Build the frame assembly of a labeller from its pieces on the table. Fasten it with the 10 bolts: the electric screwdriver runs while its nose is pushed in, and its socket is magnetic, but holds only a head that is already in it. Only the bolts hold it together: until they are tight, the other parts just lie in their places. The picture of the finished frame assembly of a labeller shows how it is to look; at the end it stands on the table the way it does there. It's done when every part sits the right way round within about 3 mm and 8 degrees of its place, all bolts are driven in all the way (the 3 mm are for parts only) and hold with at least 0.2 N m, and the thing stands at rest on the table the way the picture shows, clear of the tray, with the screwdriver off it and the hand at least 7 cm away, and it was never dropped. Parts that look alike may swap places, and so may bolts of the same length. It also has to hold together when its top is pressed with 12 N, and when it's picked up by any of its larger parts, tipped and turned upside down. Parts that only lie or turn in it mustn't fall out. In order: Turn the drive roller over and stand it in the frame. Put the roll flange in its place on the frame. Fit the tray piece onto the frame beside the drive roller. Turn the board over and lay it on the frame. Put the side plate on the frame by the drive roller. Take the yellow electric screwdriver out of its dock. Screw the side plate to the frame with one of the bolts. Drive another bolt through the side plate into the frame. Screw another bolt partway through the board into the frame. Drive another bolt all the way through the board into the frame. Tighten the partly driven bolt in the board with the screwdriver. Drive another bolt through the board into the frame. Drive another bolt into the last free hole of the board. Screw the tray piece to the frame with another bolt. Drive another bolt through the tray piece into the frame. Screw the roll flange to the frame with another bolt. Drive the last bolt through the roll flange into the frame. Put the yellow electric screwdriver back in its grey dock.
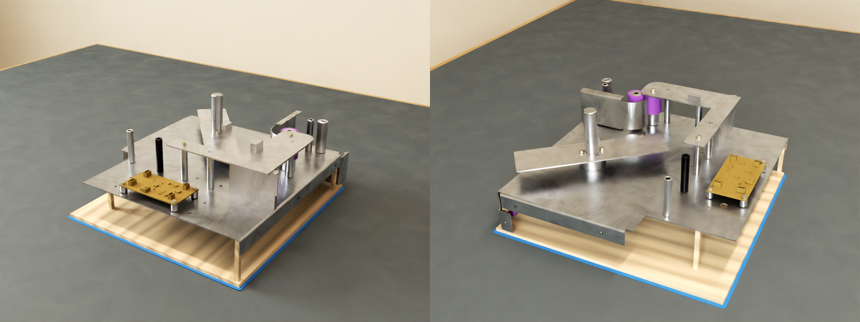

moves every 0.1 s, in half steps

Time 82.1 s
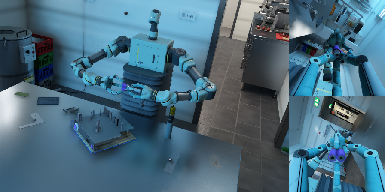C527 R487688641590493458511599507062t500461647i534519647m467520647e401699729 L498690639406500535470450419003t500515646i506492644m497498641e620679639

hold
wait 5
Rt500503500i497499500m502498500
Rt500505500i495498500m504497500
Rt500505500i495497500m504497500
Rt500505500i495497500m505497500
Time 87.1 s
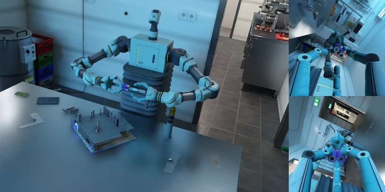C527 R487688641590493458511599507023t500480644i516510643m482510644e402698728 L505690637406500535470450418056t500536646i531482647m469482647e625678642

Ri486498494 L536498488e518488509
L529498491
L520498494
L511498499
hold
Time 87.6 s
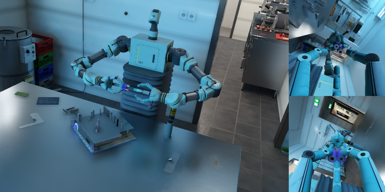C527 R487688641590493458511599507023t500481644i516510643m482510644e402698728 L510690635406500535470450419056t500536646i531482647m469482647e628676644

hold
hold
hold
hold
hold
Rm516493491
hold
Rm517493491
hold
hold
hold
hold
hold
Rt499505498
Ri486498494
hold
hold
hold
hold
hold
hold
hold
Rm518493491
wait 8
Rt499504498m518493490
Rt499504498i486499494
Rt499504498
hold
hold
hold
hold
Rt499504498
Rt499504498
Rt499504498
Rt499504498
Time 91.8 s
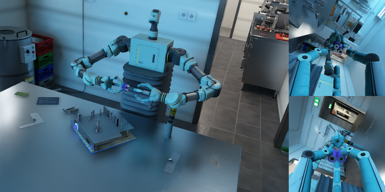C527 R487688641590493458511599507024t500480644i516510643m482510643e402698728 L510690635406500535470450419056t500536646i531482647m469482647e629676644

Rt499504498
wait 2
Rt499504499
Rt499504499
hold
Rt499504498
Rt499504498
Rt499504498
Rt499504498
R500498500499500503500t499504498
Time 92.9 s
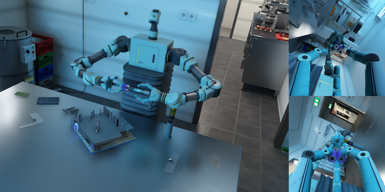C527 R487688641590493458511599507024t500480644i516510643m482510643e402698728 L511690635406500535470450419056t500536646i531482647m469482647e629676644

R495500498498500510500
R486504494497498520500t499504499
R473508487493498538500t499504499
R461514482491496552500t499504499
R451518476489494565500t499504498
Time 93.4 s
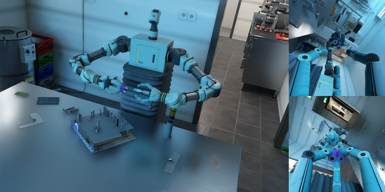C527 R483691639591508459493600504024t500480644i516510643m482510643e398690726 L510690635406500535470450419056t500536646i531482647m469482647e629676644

R446522474489490569500t499504498m518494491
R445522472488486572500t499504498
R445522472490482571500t499504498
R447520472490478571500t499504498
R447520472492476570500t499504498
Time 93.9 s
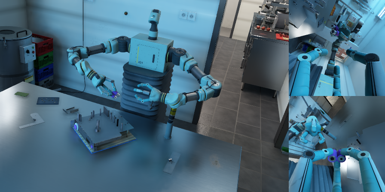C527 R472697633580549465446584492024t500480644i516510643m483511643e396671718 L510690635406500535470450419056t500536646i531482647m469482647e629676644

R447522472493472569500t499504498
R448522473497470567500t499503499
R448524473500466568500t499503499m517494491
R449522472501464567500t499503499
R449524472504462563500t499504498m518494491
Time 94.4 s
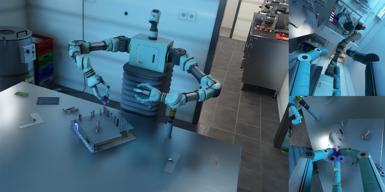C527 R459704627554582479417548473024t500480644i516510643m483511643e402655705 L510690635406500535470450419056t500536646i531482647m469482647e629676644

R451524471506462563500t499504498
R448524471509460561500t499504498
R451524471513460559500t499503499
R455526474514462552500t499503499
R465526480513466543500t499503499m517494491
